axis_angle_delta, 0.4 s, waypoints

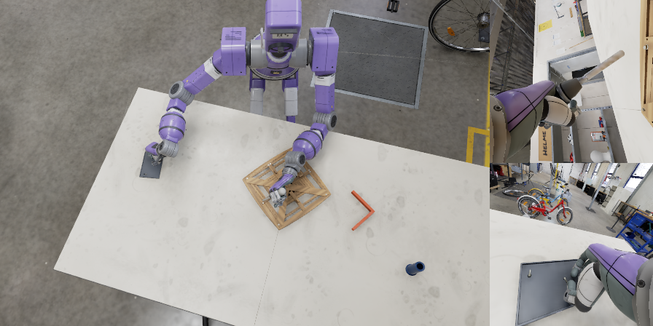R 418 -589 8, 15 -14 -98, -68 -74 0, 2, tips 18 35 106, 18 59 108, 6 44 74, -10 41 66. L 705 9 156, 95 20 -23, -27 90 -34, 0, tips 35 -64 102, 20 -39 67, 5 -38 67, -10 -35 60. Base. Camera 1170 -88 1689, -40 -4 -92, -1 100 -3

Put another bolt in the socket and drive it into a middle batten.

right position: 0.4 -0.5 -1.2; rotation: -0.18 -0.22 0.96 1.1; gripper: 0.2; thumb: 0.0 0.0 0.0; index: 0.0 0.0 0.0; middle: 0.0 0.0 0.0; ring: 0.0 0.0 -0.1
left position: 0.0 0.0 0.0; rotation: -0.43 0.90 0.02 0.3; thumb: -0.1 0.0 0.0; index: 0.0 -0.8 -1.0; middle: 0.0 -0.8 -0.6; ring: -0.1 -0.7 -0.7
base: 0.0 0.0 0.0
